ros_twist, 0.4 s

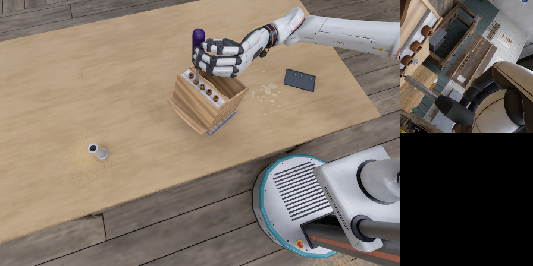R 609 551 353, 51 86 -2, -86 51 -3, 30, tips 22 38 176, 30 89 178, 6 89 177, -18 88 172, -39 88 155. Base. Camera 198 706 838, 32 -14 -94, -32 -95 3

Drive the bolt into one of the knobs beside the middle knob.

twist: {linear: {x: 0.008, y: 0.006, z: -0.002}, angular: {x: 0.00, y: 0.00, z: 0.00}}
gripper: {position: 0.015}
thumb: {thumb_x: 0.000, thumb_y: 0.000, thumb_z: 0.000}
index: {index_x: 0.000, index_y: 0.000, index_z: 0.000}
middle: {middle_x: 0.000, middle_y: 0.000, middle_z: 0.000}
ring: {ring_x: 0.000, ring_y: 0.000, ring_z: 0.000}
little: {little_x: 0.000, little_y: 0.000, little_z: 0.000}
cmd_vel: {linear: {x: 0.000, y: 0.000}, angular: {z: 0.000}}
